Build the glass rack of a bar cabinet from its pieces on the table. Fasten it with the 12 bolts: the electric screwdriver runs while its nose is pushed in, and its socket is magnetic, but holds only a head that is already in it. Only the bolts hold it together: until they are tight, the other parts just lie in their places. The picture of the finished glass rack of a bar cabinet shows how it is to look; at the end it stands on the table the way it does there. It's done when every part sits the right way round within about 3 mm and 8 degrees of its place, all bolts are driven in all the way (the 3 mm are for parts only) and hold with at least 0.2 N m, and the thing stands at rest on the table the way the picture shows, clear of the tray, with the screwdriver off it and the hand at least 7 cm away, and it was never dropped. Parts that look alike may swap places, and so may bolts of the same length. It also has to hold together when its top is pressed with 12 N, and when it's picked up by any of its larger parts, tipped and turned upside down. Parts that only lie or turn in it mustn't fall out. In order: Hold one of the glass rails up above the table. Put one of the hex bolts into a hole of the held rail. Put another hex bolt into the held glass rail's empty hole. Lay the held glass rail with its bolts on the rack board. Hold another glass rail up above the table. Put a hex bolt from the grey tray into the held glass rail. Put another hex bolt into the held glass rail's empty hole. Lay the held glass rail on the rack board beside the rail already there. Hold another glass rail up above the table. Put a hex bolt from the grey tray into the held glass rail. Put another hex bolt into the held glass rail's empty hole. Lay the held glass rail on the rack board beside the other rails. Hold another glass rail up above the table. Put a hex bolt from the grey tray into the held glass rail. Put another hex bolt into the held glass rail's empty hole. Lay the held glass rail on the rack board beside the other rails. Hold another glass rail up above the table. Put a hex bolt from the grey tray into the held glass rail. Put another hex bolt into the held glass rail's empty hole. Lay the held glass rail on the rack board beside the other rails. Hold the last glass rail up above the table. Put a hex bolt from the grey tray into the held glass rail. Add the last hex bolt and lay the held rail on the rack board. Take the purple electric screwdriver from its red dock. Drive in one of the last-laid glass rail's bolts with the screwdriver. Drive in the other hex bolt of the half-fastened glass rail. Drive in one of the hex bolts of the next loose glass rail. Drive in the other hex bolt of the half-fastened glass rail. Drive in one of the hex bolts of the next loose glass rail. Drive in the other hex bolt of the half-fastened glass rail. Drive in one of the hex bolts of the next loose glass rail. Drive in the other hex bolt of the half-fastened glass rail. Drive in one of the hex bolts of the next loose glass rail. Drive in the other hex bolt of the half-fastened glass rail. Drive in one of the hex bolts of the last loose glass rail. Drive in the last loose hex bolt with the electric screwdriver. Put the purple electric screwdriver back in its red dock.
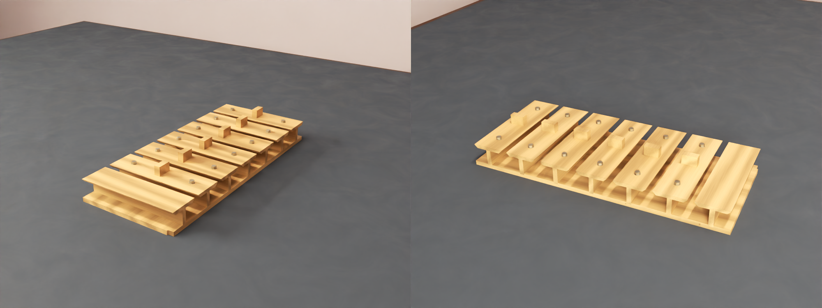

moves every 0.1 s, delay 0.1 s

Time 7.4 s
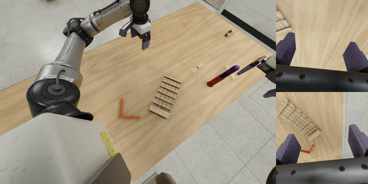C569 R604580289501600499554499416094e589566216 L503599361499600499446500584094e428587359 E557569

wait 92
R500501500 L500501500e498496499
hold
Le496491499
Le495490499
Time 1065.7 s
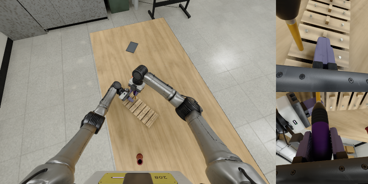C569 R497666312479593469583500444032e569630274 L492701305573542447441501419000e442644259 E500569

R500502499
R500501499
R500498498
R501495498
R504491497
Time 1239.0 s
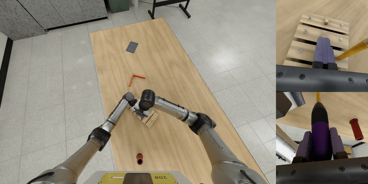C568 R503664279481594470583499444032e585639261 L513699288573542446441500419000e445653243 E500569

R500503500
hold
hold
hold
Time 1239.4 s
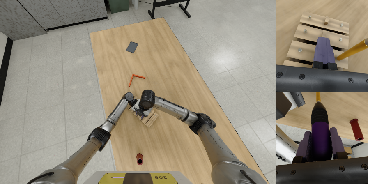C568 R503664279481594470583499444032e585639261 L513699288573542446441500419000e445653243 E500569

hold
hold
hold
hold
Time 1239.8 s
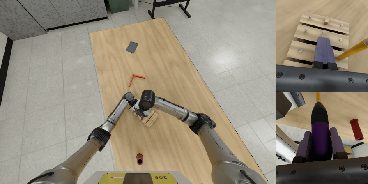C568 R503664279481594470583499444032e585639261 L513699288573542446441500419000e445654243 E500569

hold
hold
R500503500
hold
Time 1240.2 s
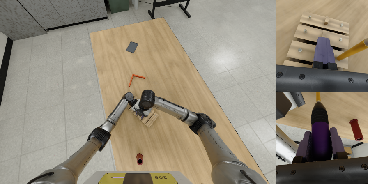C568 R503664279481594470583499444032e585639261 L513699288573542446441500419000e445653243 E500569

hold
hold
hold
hold
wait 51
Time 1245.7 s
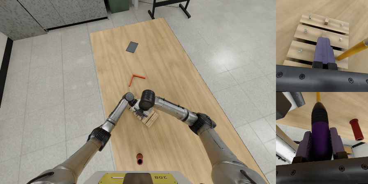C568 R503664279481594470583499444032e585639261 L513699288573542446441500419000e445653243 E500569

hold
hold
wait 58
R500501499
R500498499
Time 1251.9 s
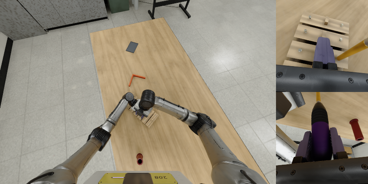C568 R503664279481594470583499444032e585639261 L513699288573542446441500419000e445654243 E500569

R501495499e503496505
R504492499e506492509
R509488501499500498500e510487512 L500499500
R515488505499500496500 L499498501
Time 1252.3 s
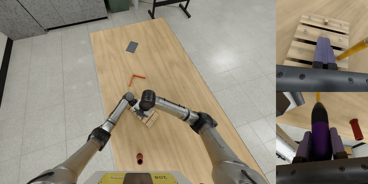C569 R508664273481594471583500444032e592638259 L517701282573542446441500419000e449656238 E500569

R519493511499500496500e515482513 L496495504
R520497517498500495500e515478516 L493494508
R516498525498500494500 L489495513
R510498528498500494500e500480520 L485497516
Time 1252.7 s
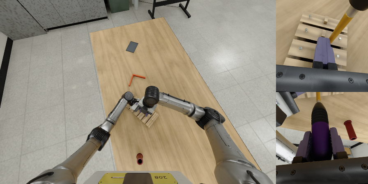C569 R516661278487594469582492444032e597631265 L515699284573542446441500419000e447655240 E500569

R504500526498500495500e498480521 L483500515
R502499523499500496500 L486502511
R500499515 L493502506
R498500509 L497503502
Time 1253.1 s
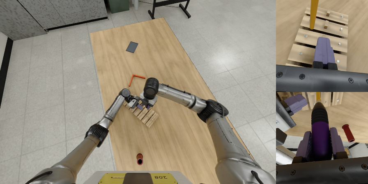C569 R518661288494594466582485444032e595625271 L509699290573542446441500419000e445653243 E500569

R498500504 L499505500
L500506500
R500499501
R500500501500500499500
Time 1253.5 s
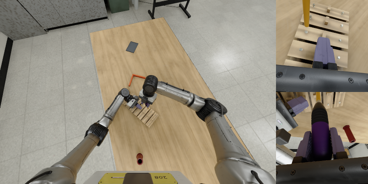C569 R517661290494594467582486444032e594625272 L509701290573542446441500419000e446653244 E500569

hold
R500499500
hold
hold
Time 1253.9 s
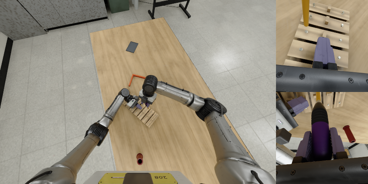C569 R517661290495594466582485444032e594625272 L509701290573542446441500419000e446653244 E500569

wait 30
R499500501
R497502502
R496503503
R496503503
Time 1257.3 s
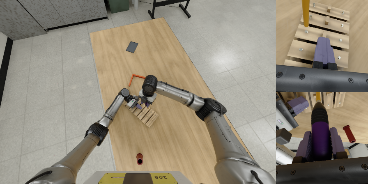C569 R516662290495594466582485444032e593625272 L509701290573542446441500419000e446653244 E500569

R497503502
R498503501
R499502501
R500501501
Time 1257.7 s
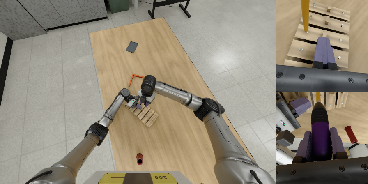C569 R515664291495594466582485444032e592626272 L509701290573542446441500419000e446653244 E500569

hold
hold
hold
Re498504497
hold
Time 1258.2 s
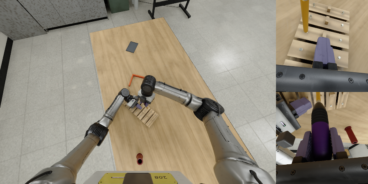C569 R515664291495594466582485444032e591626272 L509701290573542446441500419000e446653244 E500569

hold
hold
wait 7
R499499500
hold
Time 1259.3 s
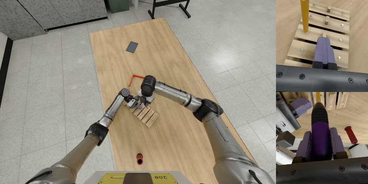C568 R511662297494594466582485444032e587625277 L505699296573542446441500419000e442651250 E500569

hold
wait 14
R500500501
R501501501
R501502500
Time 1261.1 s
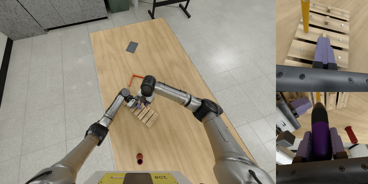C568 R511662297494594466582485444032e587625277 L505699296573542446441500419000e442651250 E500569

R501503500
R501504500
R501505499
R501505499 L500500500
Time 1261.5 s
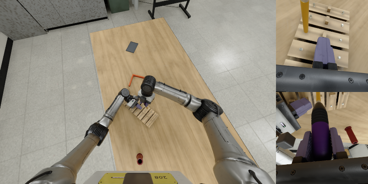C568 R511663297494594466582485444032e587625276 L505699296573542446441500419000e442651249 E500569

R501505499
hold
R502504499501500501500
R505503499502500502500
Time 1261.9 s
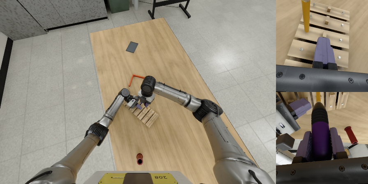C568 R511664297494594466582485444032e587625276 L505699296573542446441500419000e442651250 E500569

R506503498501500503500
R506502498501500503500
R506502498501500503500
R506502497501500503500
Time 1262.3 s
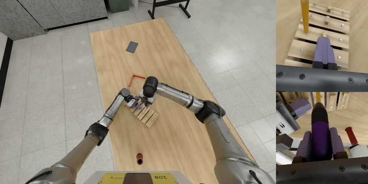C568 R513663296490594467582489444032e591626274 L505699296573542446441500419000e442651250 E500569

R506503497502500503500
R506502497502500503500
R506502498501500502500
R506502498501500502500
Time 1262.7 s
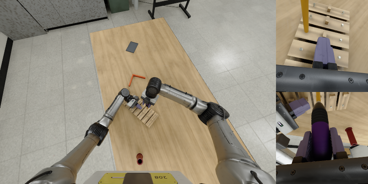C568 R516663295485594469583494444032e595626272 L505699296573542446441500419000e442651250 E500569

R506502498501500502500
R507503498501500502500
R506503498501500502500
R503503499
